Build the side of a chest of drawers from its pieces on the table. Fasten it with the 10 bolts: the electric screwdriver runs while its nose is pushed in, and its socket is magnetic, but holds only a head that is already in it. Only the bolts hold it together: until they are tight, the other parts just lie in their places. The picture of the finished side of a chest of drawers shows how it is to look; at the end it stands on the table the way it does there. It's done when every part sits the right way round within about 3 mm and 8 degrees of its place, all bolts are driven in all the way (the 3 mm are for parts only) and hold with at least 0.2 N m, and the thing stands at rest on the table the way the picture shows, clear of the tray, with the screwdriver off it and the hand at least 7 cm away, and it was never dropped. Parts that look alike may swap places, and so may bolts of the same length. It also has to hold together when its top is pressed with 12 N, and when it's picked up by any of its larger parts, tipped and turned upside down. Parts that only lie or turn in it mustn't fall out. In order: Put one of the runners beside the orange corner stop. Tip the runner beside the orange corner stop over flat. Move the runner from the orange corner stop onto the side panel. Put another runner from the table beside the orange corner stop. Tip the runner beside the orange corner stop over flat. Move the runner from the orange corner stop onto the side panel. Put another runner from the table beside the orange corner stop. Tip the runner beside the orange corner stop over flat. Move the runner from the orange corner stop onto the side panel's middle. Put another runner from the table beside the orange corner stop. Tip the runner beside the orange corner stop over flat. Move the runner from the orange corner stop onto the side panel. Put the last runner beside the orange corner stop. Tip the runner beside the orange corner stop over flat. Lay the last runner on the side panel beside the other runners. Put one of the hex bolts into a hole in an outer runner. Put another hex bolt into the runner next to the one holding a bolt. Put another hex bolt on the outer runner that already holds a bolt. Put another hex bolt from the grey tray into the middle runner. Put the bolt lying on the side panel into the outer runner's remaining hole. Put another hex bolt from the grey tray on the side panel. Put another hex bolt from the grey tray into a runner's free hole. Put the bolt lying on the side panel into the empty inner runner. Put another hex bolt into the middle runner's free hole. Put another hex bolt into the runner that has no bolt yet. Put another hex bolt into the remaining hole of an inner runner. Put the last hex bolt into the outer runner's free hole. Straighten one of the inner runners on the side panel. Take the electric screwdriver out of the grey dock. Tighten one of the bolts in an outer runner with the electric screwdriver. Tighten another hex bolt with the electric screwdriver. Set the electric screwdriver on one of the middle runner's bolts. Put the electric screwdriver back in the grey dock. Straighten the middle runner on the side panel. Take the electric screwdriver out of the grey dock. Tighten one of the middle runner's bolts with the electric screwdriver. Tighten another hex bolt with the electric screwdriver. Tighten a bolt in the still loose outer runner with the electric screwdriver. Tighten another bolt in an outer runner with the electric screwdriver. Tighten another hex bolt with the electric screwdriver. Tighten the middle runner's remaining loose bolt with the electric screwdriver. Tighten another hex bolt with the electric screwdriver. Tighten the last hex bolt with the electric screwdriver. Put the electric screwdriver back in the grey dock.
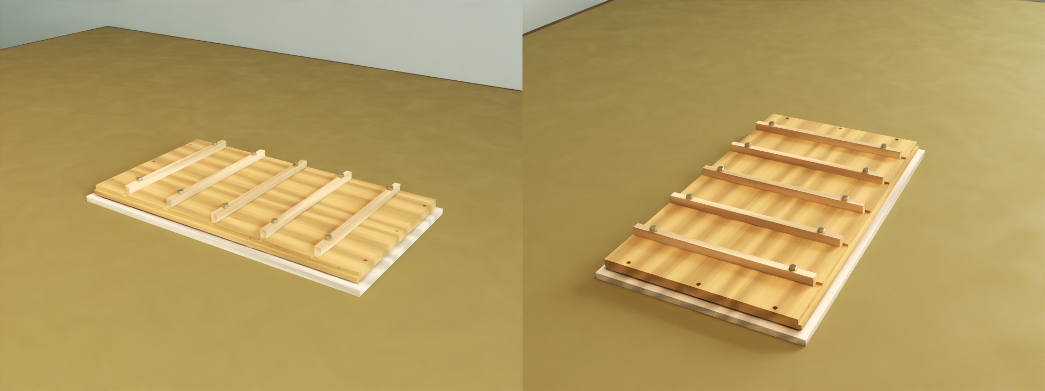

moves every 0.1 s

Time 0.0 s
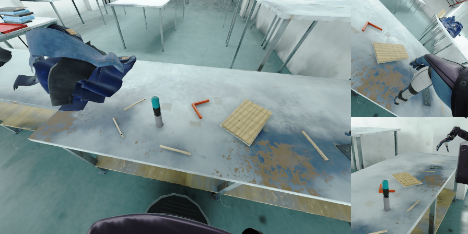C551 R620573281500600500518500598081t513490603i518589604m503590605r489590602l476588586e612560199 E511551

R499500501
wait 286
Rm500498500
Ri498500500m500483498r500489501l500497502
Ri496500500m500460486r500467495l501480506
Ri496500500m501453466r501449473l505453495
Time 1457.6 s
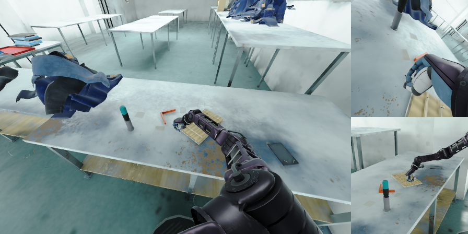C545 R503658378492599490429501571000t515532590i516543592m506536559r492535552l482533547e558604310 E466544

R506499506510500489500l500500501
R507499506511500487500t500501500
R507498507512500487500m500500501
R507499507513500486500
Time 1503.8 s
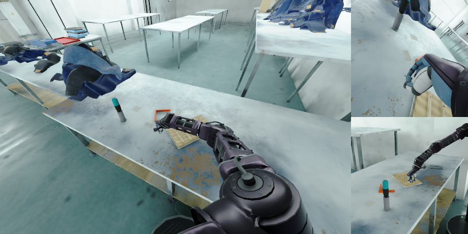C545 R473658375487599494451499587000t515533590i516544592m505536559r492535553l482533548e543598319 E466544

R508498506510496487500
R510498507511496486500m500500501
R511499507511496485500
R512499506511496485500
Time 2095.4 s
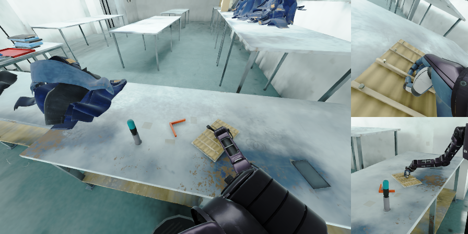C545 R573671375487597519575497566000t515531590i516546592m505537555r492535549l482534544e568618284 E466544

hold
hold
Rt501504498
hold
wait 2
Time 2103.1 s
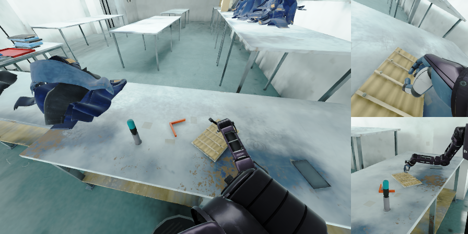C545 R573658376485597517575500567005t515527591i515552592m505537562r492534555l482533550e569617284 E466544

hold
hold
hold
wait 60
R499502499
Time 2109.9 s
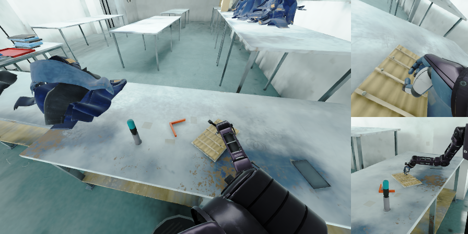C545 R573664376485598517575500567005t515527591i515552592m505537562r492534556l482533550e567618284 E466544

R497518498
R497517498
R498514499
R499510500
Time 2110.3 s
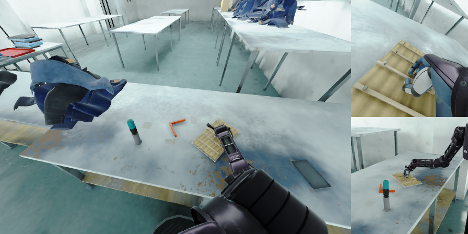C545 R572670376485597517575500567005t515527591i515552592m505537562r492534556l482533550e565619284 E466544

R500507500
R500504500
hold
Rt500499500
R499500499
Ri500501500
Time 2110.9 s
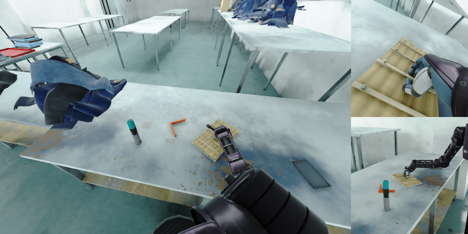C545 R572672376485597517575500567005t515527590i515552592m505537562r492534556l482533550e564620285 E466544

Ri499501500
Rt500505500i500495500
hold
Ri501495500
Rt500503500i501495500
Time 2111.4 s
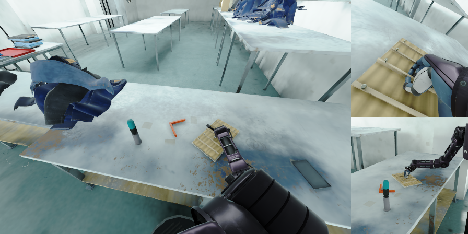C545 R572672376485597517575500567000t515530590i515548592m505537562r492534556l482533550e564620285 E466544

Rt500498500i500499500
R501500499t500501499i500498499m500500499r500500499l500500499
Rm500500497r500500497l500500498
R501500498t500502499i500498499
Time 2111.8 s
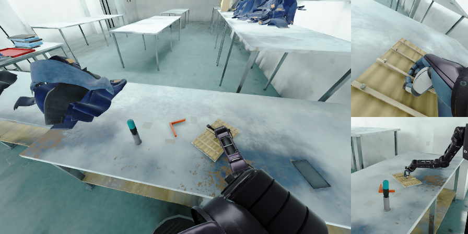C545 R572672375485597517575500567000t515530590i516545591m505537561r492534554l482533549e564620284 E466544

Rm500500497r500500498l500500498
Rm500500498r500501498
Rm500500498l500501499
hold
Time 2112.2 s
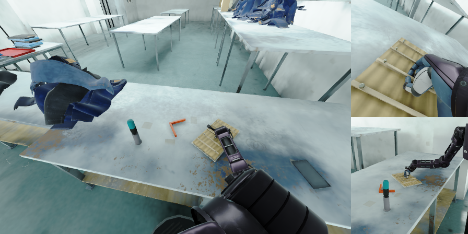C545 R573672375485597517575500567000t515530590i516545591m505537558r492535552l482533547e564620284 E466544

hold
Rt500501500i500499500m500500501l500499500
Rt500498500i500502500r500500501
Rt500496500i500504500
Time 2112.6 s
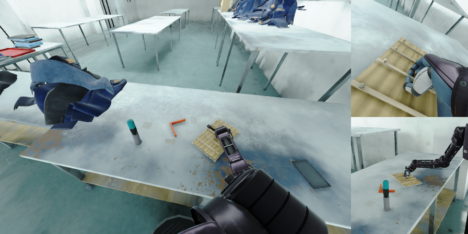C545 R573672375485597517575500567000t515530590i516545591m505537558r492535551l482533547e564620284 E466544

Ri499506500
Ri499504500
hold
Rt500498500i500501500
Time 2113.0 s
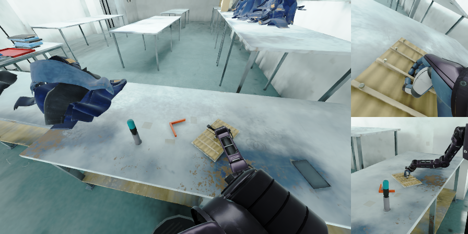C545 R573672375485597517575500567004t515527590i515550591m505537558r492535552l482533547e564620284 E466544

R499499500
R499496500
R499492499t500501500
R499486499t500502501m500500502r500499501l500500502
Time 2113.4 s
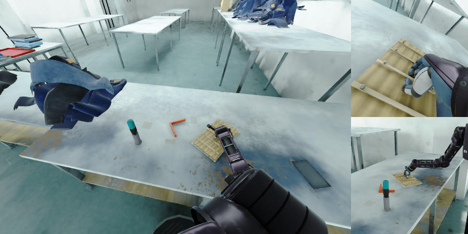C545 R572671375485598517575500567005t515526590i515551591m505537558r492535552l482533547e565620284 E466544

R499481500i500501501m500500503r500499502e508495500
R499478500r500499502l500500503
R499478500m500500502r500500502
R499481500
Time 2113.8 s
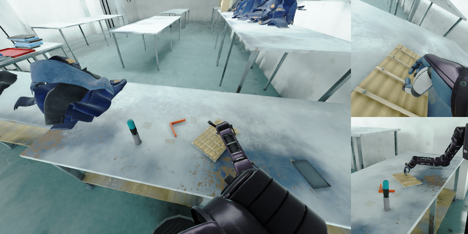C545 R572662375485597517575500566004t515527591i515552592m505537561r492534555l482533550e568618284 E466544

R499485499
R500491499
hold
hold
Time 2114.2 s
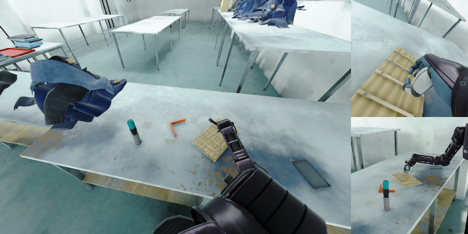C545 R572658375485597517575500567004t515527591i515552592m505537562r492534555l482533550e569617283 E466544

hold
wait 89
R499495500
R499489500
R499486500
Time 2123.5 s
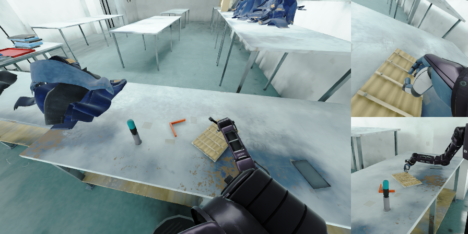C545 R572656375485597517575500567004t515527591i515552592m505537562r492534555l482533550e569617284 E466544

R499487499
R500488499
R500488499
R500491499
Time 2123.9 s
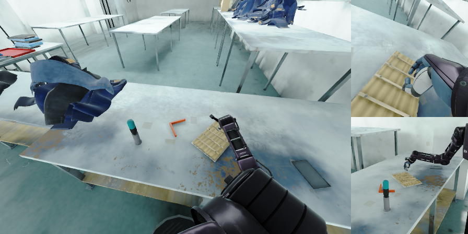C545 R572651375485597517575500567004t515527591i515552592m505537562r492534555l482533550e571616284 E466544

R499495499
hold
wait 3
Rt500498502i499503503m500500502
Rt500490510i499513511m499502516r500498508l501499503
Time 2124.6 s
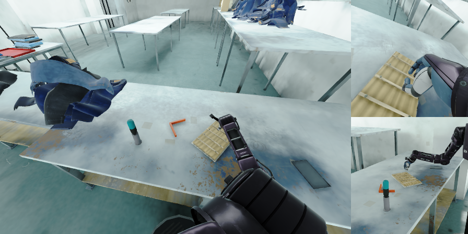C545 R572650375485597517575500567006t515526592i515554594m505536564r492534556l482533550e571616284 E466544

Rt500476514i500526513m498514532r499506530l501497517
Rt500468510i503530508m498541538r498527544l498516536
Rt499474503i504522501m499549525r498551536l493545535
Rt498486498r499545516l493555516
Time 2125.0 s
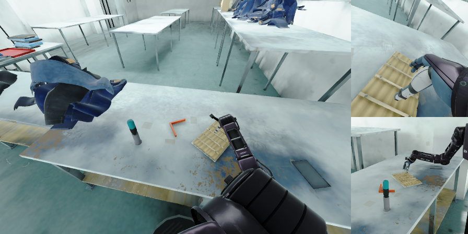C545 R572650375485597517575500567071t515495605i517586605m503572605r490559601l480549588e571616284 E466544

Rt498494498m500518500l496537499
Rr500513498l500515495
Ri500501500l500505497
hold
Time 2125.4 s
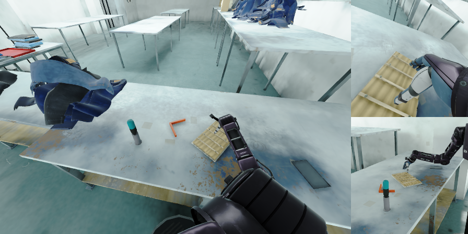C545 R572650375485597517575500567081t513489603i518589604m503590605r490588602l477586587e571616284 E466544

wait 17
Rl500502499
hold
hold
hold
hold
hold
hold
hold
hold
hold
hold
B505505500
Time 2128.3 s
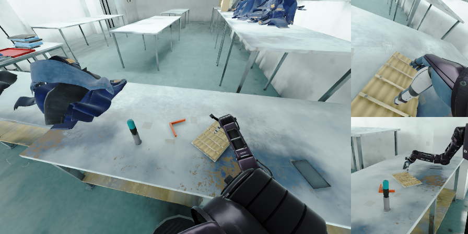C545 R572650375485597517575500567081t513489603i518588605m503590605r490590602l476588586e571616284 E466544

B515516500
B526527500
B532532501
B532533501
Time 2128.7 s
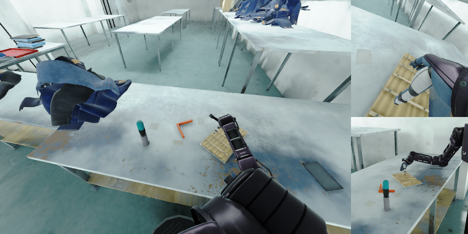C545 R572650375485598517575500567081t513489603i518588605m503590605r490590602l476588586e574616283 E466544

B527528501
B517518500
hold
hold
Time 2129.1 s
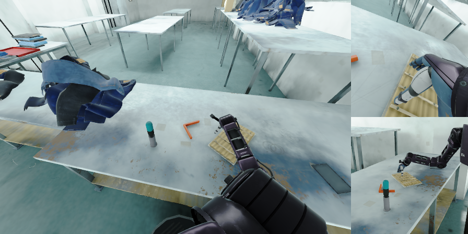C545 R573650375486598517575500566081t513489603i518588605m503590605r490590602l476588586e572616284 E466544

hold
hold
hold
hold
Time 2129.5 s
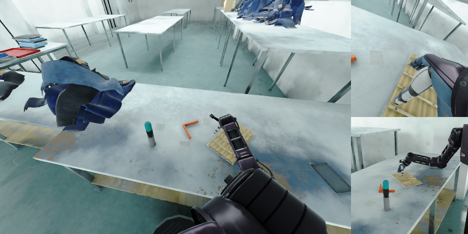C545 R572650375485597517575500567081t513489603i518588605m503590605r490590602l476588586e571616284 E466544

hold
hold
hold
hold
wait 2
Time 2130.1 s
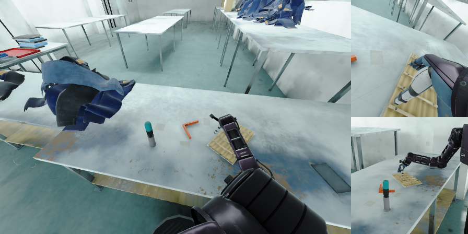C545 R572650375485597517575500567081t513489603i518588605m503590605r490590602l476588586e571616284 E466544

R495499498501498498500
R490499496503496495500
R484498494504493492500
R479497493505491490500
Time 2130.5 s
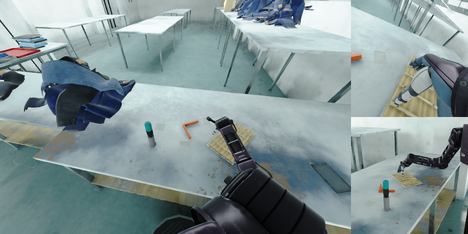C545 R569650374490598519571493570081t513489603i518588605m503590605r490590602l476588586e571617282 E466544

R475496492506490489500
R473495491507489488500
R474495491507489487500
R475497491507489487500
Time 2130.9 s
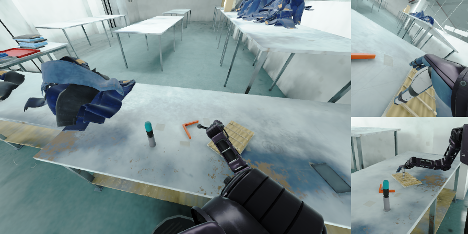C545 R558648370506595529554472579081t513489603i518588605m503590605r490590602l476588586e570620276 E466544

R475498491507488487500
R474498491507488487500e502502491
R474497490507488487500
R474496490507488487500
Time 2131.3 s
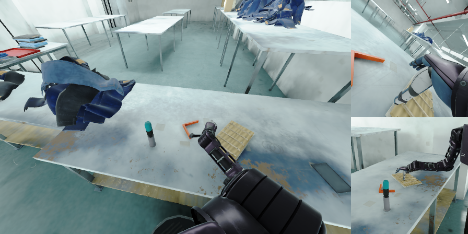C545 R548646367518590541533456583081t513489603i518588605m503590605r490590602l476588586e570621272 E466544

R474497490507488487500
R473497491507489487500
R473497491507489487500
R474496491507489487500
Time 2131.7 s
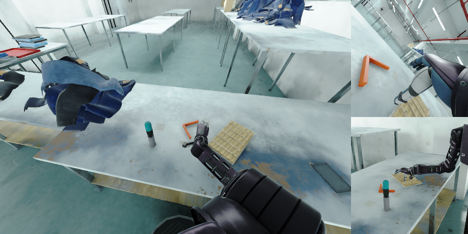C545 R537644363526580553510443582081t513489603i518588605m503590605r490590602l476588586e568623269 E466544

R475496491507488487500e501499498
R475496491507488487500
R474497491507488487500
R473498491507488487500
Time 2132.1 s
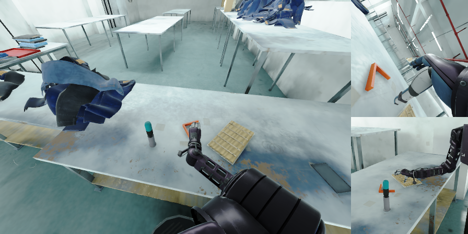C545 R527643360531569566485435575081t513489603i518588605m503590605r490590602l476588586e568623268 E466544

R474498491507488487500
R476498491507488486500
R476498490507489486500e502498503
R475498490507489487500
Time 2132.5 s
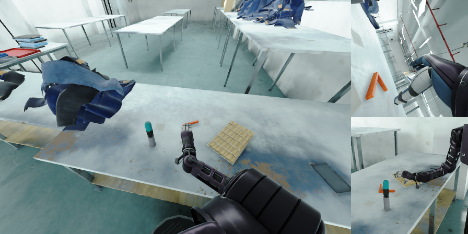C545 R517642356531555577460434563081t513489603i518588605m503590605r490590602l476588586e567623268 E466544

R475497491507488487500
R475497491506488487500
R476497491506488487500
R476497490507488487500
